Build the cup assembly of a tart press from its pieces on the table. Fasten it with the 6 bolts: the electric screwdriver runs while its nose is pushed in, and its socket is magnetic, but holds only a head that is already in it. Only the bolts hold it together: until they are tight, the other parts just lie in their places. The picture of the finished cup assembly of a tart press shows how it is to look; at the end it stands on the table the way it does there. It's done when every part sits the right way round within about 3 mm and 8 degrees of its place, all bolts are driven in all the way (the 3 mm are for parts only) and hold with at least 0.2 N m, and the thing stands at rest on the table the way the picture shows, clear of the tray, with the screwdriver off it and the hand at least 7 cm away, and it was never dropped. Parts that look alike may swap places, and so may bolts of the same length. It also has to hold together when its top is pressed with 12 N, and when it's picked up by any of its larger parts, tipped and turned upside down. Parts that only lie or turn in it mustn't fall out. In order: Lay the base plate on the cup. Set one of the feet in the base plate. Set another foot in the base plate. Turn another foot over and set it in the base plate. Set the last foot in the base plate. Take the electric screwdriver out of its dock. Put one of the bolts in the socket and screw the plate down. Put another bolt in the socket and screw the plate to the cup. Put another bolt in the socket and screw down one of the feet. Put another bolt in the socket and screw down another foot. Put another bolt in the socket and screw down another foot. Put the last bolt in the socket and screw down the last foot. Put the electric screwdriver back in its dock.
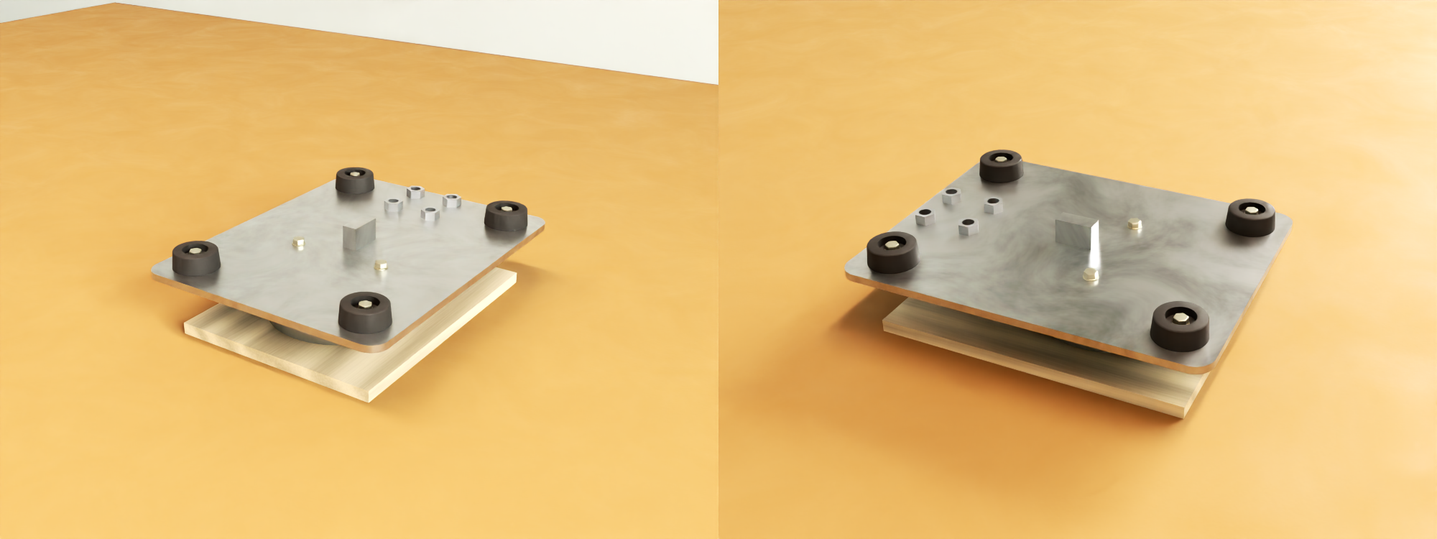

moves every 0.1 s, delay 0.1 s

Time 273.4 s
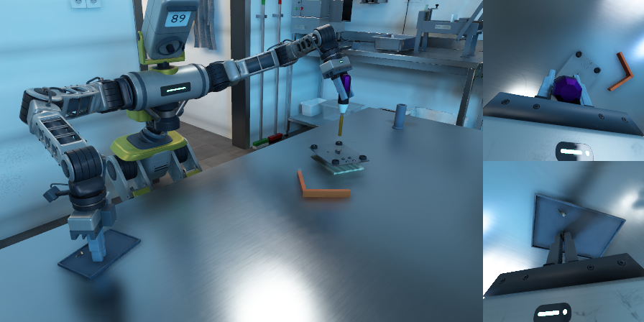C524 R425628413499600500500500600006e382562468 L589578556537586465432500427033e545555639

hold
hold
hold
hold
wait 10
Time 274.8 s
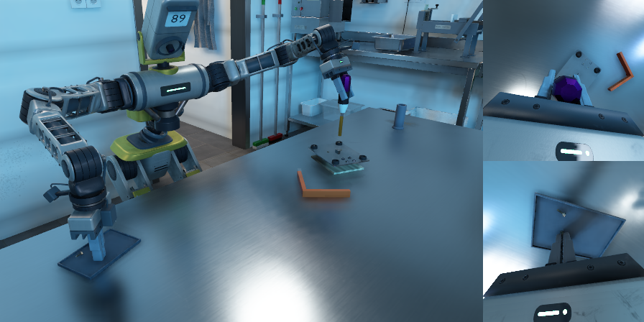C524 R426628413500600500500500600002e382562468 L589578556537586465432500427033e545555639

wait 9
R500498500 L497496498
R501494501500499499500 L493494495500499500500
R505489506500495498500 L485490490500497500500
R511485512501489496500 L477487486500496500500
R518484520502481493500 L468485481500494500500
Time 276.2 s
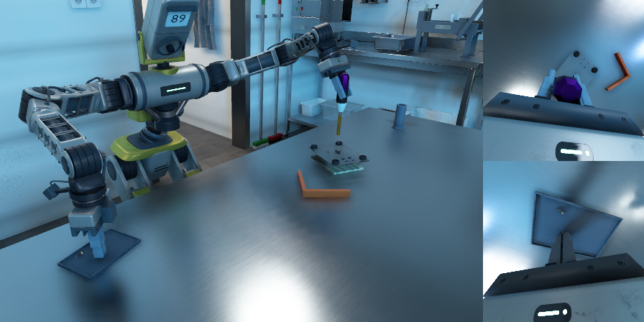C524 R427625415501600500494500600002e380560469 L585575553538586466434500425033e545552636

R525484528502473489500 L462486477501492500500
R531487534501465486500 L459486474501491500500e497477474
R534491538500460483500e487501503 L458486473500491501500
R535493540499459481500 L458486473500491501500
